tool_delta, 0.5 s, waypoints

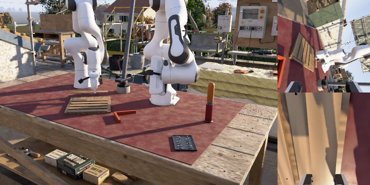R -290 512 1805, 0 100 0, -10 0 99, 33. L 38 326 1450, -90 10 42, 6 -94 35, 70. Camera 1341, 0 28 96, 100 -1 0

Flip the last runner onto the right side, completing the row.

R499504509500499501467 L489528422504504514500
